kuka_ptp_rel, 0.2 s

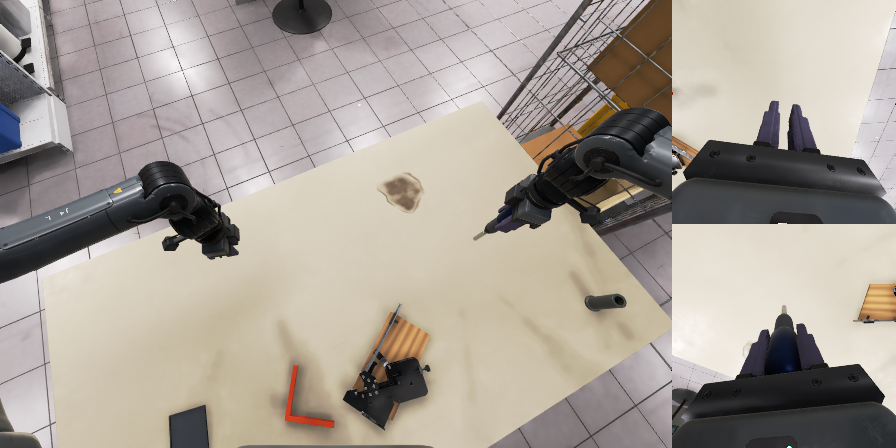R joints 105 61 -122 100 -71 5 59, 463 -399 285, 0 1 -100, -93 36 0, 35. L joints 73 52 -94 106 -76 -15 63, 418 272 196, -1 0 -100, 99 17 0, 17. Torso joints 546. Base. Head 0 69. Camera 216 0 893, 36 0 -93, 0 -100 0

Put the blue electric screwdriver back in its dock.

R: PTP_REL {A1 -1.19, A2 0.91, A3 -0.17, A4 -6.68, A5 0.63, A6 0.88, A7 -4.10}
R: GRIP(0.0)
